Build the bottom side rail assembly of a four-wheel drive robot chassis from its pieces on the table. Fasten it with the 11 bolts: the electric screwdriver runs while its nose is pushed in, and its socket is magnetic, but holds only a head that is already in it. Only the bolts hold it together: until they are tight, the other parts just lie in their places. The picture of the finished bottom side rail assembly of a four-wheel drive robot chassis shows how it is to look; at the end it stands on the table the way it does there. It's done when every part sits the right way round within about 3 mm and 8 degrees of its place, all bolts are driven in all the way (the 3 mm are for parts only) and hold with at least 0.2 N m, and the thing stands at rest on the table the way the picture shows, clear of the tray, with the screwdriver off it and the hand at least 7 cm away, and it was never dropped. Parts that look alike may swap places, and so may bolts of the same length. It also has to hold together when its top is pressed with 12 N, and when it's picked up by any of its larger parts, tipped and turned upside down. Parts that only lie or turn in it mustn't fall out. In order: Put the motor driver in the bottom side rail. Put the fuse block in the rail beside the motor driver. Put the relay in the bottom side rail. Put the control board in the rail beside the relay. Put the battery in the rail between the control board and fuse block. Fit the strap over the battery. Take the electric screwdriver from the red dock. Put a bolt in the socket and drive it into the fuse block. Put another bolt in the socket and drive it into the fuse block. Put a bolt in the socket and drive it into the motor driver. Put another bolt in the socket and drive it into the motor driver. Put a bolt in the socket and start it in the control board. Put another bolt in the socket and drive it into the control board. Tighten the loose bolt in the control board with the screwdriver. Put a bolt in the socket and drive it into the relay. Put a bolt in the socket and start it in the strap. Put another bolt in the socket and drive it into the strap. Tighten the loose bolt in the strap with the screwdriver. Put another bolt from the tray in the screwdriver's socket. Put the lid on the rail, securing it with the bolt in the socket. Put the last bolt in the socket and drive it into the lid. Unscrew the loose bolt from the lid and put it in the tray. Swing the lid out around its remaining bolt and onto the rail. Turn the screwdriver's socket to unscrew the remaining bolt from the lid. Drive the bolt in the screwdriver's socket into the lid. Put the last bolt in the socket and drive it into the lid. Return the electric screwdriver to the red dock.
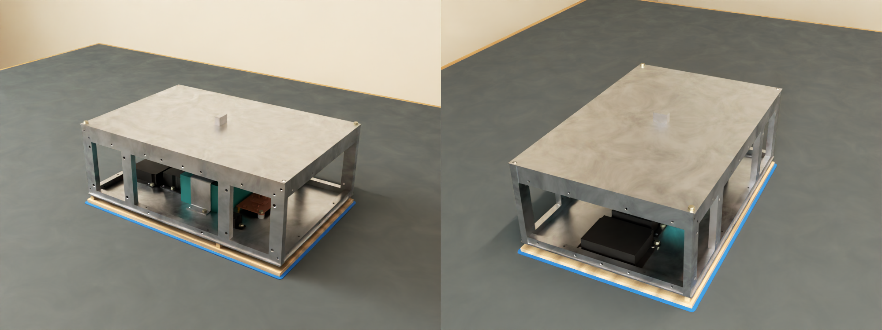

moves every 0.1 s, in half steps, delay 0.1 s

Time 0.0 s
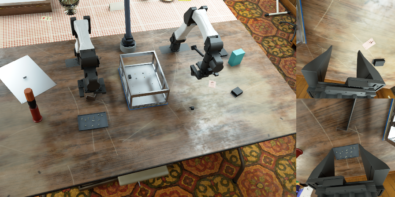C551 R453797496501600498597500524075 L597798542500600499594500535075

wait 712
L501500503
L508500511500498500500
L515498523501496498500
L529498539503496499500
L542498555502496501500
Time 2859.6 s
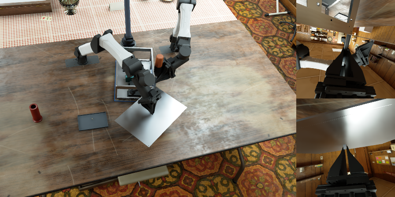C551 R531794464555568451565502576007 L537788509422524442560501420011

hold
hold
hold
hold
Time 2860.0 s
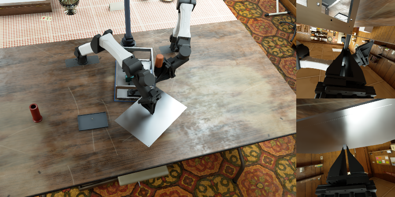C551 R531794464555568451565502576007 L537788509422524442560501420011

hold
hold
hold
hold
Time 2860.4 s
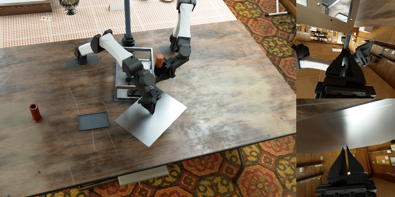C551 R531794464555568451565502576007 L537788509422524442560502420011

hold
hold
hold
hold
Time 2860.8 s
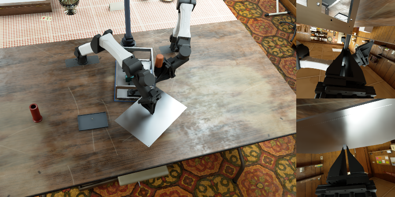C551 R531794464555568451565502576007 L537788509422524442560502420011

hold
L499496497496500500490
hold
hold
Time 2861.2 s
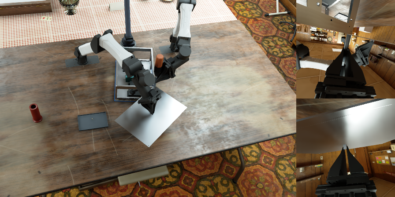C551 R531794464555568451565502576007 L537788509422524442560501420011

hold
hold
hold
hold
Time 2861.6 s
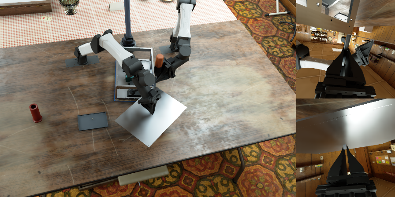C551 R531794464555568451565502576007 L537788509422524442560501420011

hold
hold
hold
hold
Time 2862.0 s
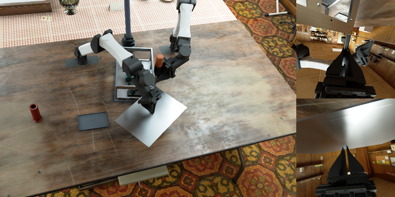C551 R531794464555568451565502576007 L537788509422524442560501420011

hold
hold
L499496497498498499500
L499496497498492499500
